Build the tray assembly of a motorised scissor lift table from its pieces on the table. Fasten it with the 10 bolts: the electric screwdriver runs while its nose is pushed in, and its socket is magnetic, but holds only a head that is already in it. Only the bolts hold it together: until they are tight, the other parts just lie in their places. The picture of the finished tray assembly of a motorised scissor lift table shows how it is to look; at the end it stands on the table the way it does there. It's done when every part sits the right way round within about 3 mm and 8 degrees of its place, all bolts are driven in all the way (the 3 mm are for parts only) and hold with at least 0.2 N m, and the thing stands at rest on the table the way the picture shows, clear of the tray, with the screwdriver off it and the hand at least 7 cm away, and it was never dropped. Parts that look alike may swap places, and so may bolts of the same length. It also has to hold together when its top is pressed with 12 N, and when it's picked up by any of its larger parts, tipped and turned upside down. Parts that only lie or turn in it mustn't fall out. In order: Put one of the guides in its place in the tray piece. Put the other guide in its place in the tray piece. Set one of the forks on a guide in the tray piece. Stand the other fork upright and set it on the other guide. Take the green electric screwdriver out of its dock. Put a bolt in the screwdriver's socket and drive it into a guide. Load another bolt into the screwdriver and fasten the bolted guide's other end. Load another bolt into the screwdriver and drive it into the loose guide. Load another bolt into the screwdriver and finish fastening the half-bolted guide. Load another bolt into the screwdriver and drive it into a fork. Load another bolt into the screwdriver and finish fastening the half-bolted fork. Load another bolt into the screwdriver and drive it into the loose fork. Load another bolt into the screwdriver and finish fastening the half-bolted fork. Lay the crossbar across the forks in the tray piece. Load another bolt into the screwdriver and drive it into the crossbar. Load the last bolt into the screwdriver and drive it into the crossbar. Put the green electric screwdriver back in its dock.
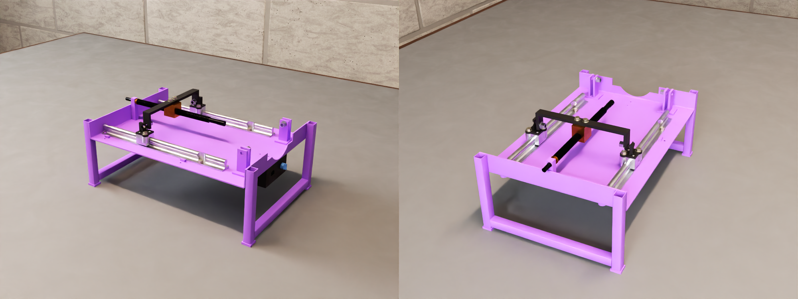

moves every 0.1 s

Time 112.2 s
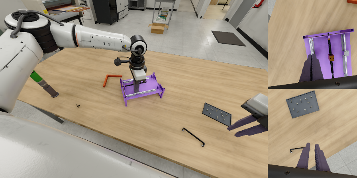C550 R606602276499600500549500413017e637537207 L508611336500600498477502597003e437525320 E518550

L500503500
L500501500
hold
L500500500
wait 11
L500502500
L500503501500499500500
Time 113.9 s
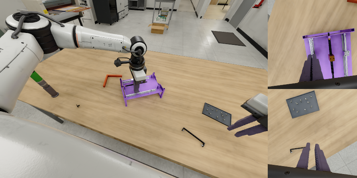C550 R606602276499600500549500413017e637537207 L508612337500600498478502597003e437526321 E518550

L500505500
L499506500501499500500
L499506500
L500504500
L500503500
